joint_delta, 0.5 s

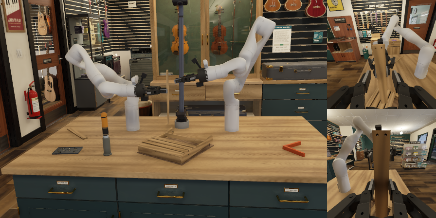R joints -44 56 -62 117 -65 48 141, 442 -54 340, 0 100 -2, 100 0 -2, 31. L joints -39 33 -55 113 -70 56 133, 438 30 391, 2 -98 -19, -100 -1 -6, 49. Camera 2002 176 633, -96 -14 -24, -14 99 -4

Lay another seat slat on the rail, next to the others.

R525535504490492482535491 L503613498506462524581500
